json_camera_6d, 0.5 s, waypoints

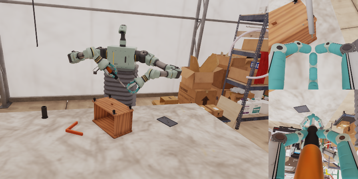R -160 -113 1419, 66 67 34, 8 -52 85, 22, tips 0 -21 145, 16 7 145, -14 10 145. L -53 6 1478, -82 56 2, -40 -61 68, 10, tips 0 13 133, 11 -7 133, -11 -6 132. Base. Camera 705, 6 -95 -31
{"right": {"position": [-0.160, -0.113, 1.419], "rotation": [-0.749, 0.532, 0.395, 0.084, -0.515, 0.853], "gripper": 0.022, "thumb": [0.000, -0.021, 0.145], "index": [0.016, 0.007, 0.145], "middle": [-0.014, 0.010, 0.145]}, "left": {"position": [-0.053, 0.006, 1.478], "rotation": [-0.399, -0.553, -0.732, -0.400, -0.613, 0.681], "gripper": 0.010, "thumb": [0.000, 0.013, 0.133], "index": [0.011, -0.007, 0.133], "middle": [-0.011, -0.006, 0.132]}, "base": [0.000, 0.000, 0.000]}

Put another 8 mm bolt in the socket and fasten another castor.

{"right": {"position": [-0.160, -0.114, 1.419], "rotation": [-0.749, 0.532, 0.394, 0.083, -0.514, 0.853], "gripper": 0.018, "thumb": [0.000, 0.007, 0.128], "index": [-0.019, -0.010, 0.116], "middle": [0.019, -0.012, 0.115]}, "left": {"position": [-0.053, 0.006, 1.478], "rotation": [-0.399, -0.553, -0.731, -0.400, -0.613, 0.681], "gripper": 0.010, "thumb": [0.000, 0.013, 0.133], "index": [0.012, -0.007, 0.133], "middle": [-0.011, -0.006, 0.132]}, "base": [-0.003, -0.014, 0.116]}
